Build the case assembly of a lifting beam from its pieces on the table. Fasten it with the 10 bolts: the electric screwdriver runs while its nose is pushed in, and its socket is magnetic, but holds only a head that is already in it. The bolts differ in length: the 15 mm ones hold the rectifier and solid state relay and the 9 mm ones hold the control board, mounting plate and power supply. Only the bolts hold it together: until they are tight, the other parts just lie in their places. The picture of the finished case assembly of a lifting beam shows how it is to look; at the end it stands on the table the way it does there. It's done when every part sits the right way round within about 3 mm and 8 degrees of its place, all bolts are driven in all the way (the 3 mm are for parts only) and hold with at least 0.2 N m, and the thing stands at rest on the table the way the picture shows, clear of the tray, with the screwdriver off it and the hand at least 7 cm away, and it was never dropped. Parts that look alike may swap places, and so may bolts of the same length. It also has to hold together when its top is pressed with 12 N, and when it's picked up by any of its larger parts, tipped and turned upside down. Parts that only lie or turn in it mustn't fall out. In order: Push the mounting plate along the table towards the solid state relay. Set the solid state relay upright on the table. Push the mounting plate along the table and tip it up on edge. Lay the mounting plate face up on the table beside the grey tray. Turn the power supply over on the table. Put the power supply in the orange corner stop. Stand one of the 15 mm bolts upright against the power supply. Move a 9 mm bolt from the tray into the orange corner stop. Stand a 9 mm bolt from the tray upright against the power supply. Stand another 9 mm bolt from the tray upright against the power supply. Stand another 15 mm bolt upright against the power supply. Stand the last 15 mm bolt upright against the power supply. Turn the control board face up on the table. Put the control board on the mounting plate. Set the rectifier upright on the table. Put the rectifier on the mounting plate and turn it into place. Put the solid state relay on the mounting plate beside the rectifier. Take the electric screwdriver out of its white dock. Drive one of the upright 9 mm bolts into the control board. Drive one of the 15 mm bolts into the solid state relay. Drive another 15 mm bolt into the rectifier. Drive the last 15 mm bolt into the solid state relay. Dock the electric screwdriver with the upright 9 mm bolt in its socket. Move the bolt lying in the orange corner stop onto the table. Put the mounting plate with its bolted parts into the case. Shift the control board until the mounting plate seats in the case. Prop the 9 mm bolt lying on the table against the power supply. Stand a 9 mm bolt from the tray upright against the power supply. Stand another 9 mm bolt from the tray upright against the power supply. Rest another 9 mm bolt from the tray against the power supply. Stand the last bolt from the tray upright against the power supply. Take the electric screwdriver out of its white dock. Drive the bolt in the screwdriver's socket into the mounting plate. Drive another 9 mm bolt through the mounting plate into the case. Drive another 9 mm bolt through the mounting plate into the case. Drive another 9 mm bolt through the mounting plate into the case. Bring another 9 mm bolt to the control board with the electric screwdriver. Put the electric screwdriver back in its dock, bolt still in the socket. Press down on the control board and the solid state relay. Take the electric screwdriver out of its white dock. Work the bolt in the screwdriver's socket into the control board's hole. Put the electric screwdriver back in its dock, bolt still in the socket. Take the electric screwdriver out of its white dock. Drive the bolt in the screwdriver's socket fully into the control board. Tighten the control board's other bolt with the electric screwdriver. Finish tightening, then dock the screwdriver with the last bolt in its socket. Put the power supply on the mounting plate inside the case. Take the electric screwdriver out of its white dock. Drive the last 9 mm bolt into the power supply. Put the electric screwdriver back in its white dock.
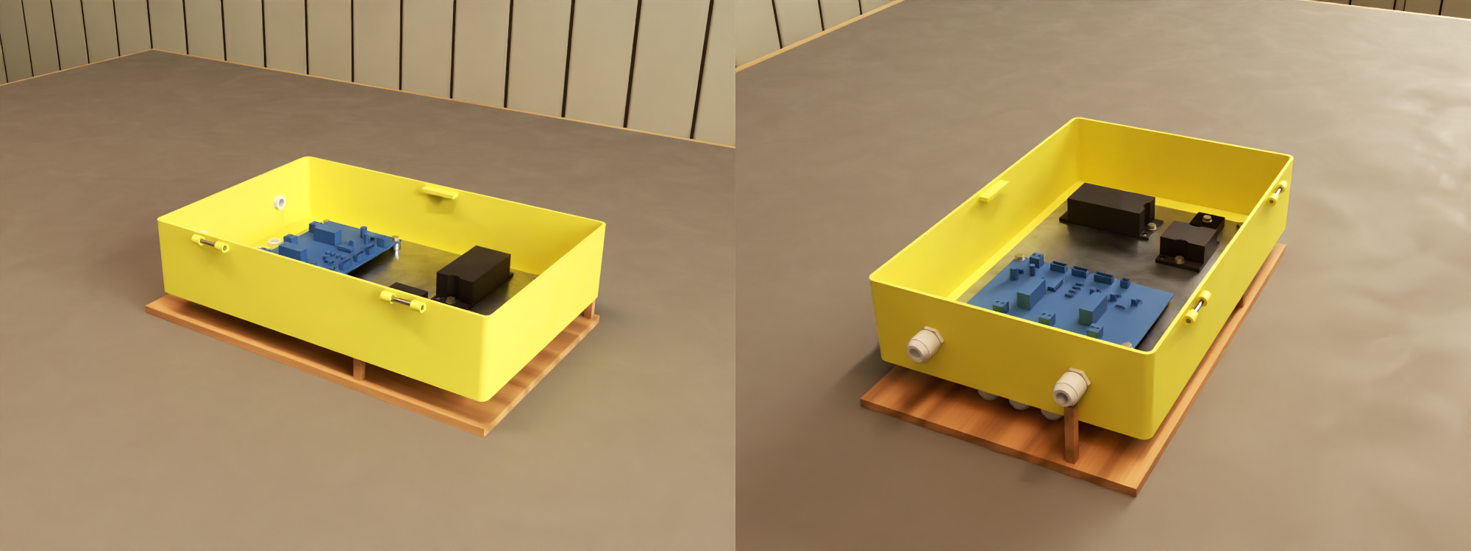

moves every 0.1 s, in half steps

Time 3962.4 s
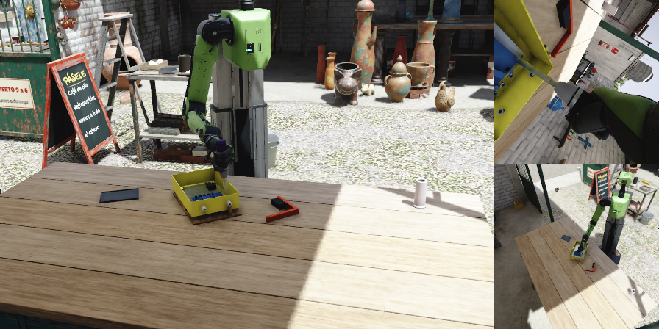C521 R468656656465511407594507466000t537565603i520535573m505534572r491530567e440641777

hold
hold
hold
hold
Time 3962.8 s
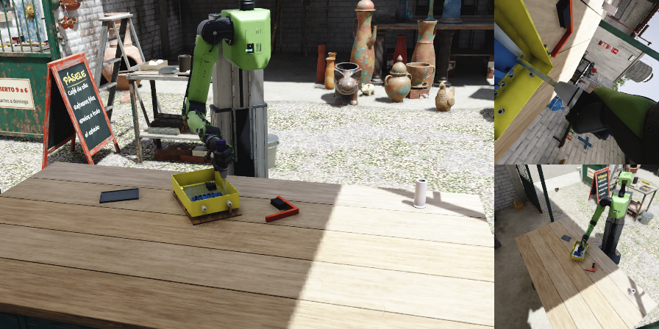C521 R468656656465511407594507466000t537565602i520535573m505534572r491530567e440641777

hold
hold
hold
hold
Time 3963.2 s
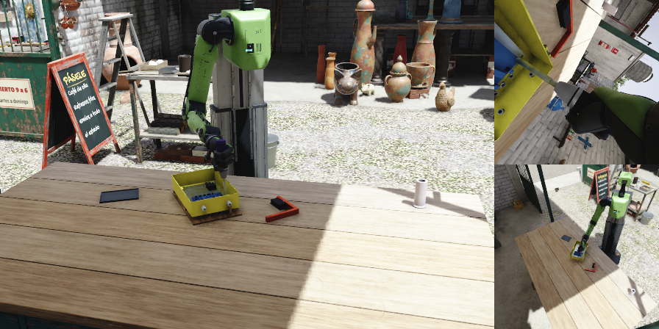C521 R468656656465511407594507466000t537565602i520535573m505534572r491530567e440641777

Ri502510482
Rm500511483
Rt498509494
hold
